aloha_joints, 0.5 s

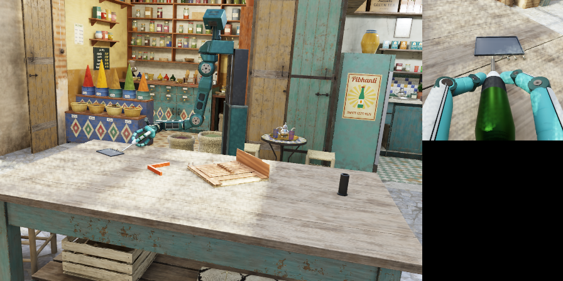R joints 17 3 82 87 -87 32, 521 92 51, 73 53 -42, 35 -83 -43, 25, tips 0 -19 151, 19 11 151, -19 11 151. Torso joints 641. Base. Camera 468 2332 605, -18 -96 -23, -98 17 5
[0.293, 0.050, 1.434, 1.525, -1.521, 0.563, 0.17, 0.000, -0.019, 0.151, 0.019, 0.011, 0.151, -0.019, 0.011, 0.151, 0.641, 0.000, 0.000, 0.000]

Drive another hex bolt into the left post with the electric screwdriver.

[0.281, 0.059, 1.426, 1.525, -1.509, 0.566, 0.07, 0.002, 0.003, 0.139, -0.019, -0.004, 0.124, 0.019, 0.002, 0.127, 0.641, 0.000, 0.000, 0.000]
